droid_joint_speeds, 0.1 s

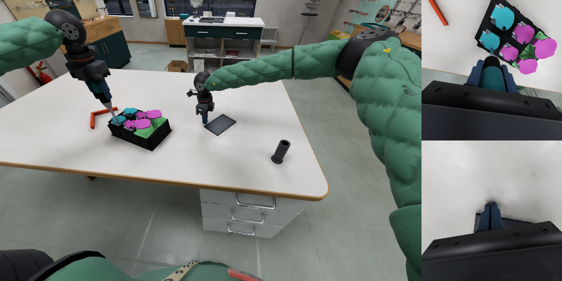R joints 101 13 -113 91 -80 69 -4, 773 117 12, 0 0 -100, 98 -21 0, 2. L joints 102 78 -89 117 97 -100 39, 625 485 218, 0 1 -100, -1 -100 -1, 36. Torso joints 523. Base. Camera 142 15 523, 69 8 -72, 12 -99 0

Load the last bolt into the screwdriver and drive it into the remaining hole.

[0.00, 0.00, 0.00, 0.00, 0.00, 0.00, 0.00, 0.99, 0.00, 0.00, 0.00, 0.00, 0.00, 0.00, 0.00, 0.74, 0.000, 0.000, 0.000, 0.00]
